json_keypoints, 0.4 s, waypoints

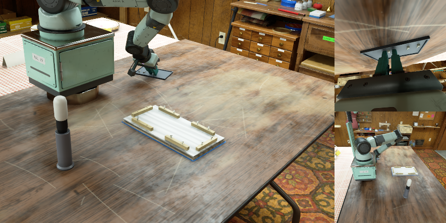R 81 362 22, -16 65 -74, -97 -23 0, 12. Camera 1155 -823 655, -57 68 -46, 75 66 5
{"arm": {"points": [99.7, 283.3, 110.7, 96.2, 365.4, 21.7, 65.1, 357.9, 21.7]}}

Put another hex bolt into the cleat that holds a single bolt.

{"arm": {"points": [99.7, 283.2, 110.8, 90.5, 363.8, 21.8, 71.0, 359.1, 21.8]}}
